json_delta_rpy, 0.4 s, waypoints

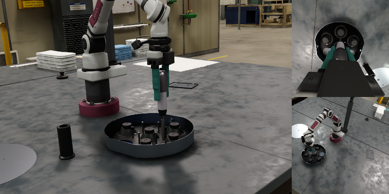R 452 -61 164, 0 0 -100, 21 -98 0, 35. Camera 1169 -741 435, -73 63 -27, 66 75 -5

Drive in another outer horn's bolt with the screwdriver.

{"arm": {"position": {"x": -1.4, "y": -1.4, "z": -1.0}, "rotation": {"roll": -0.1, "pitch": 0.3, "yaw": -0.2}, "grip": 0.00}}
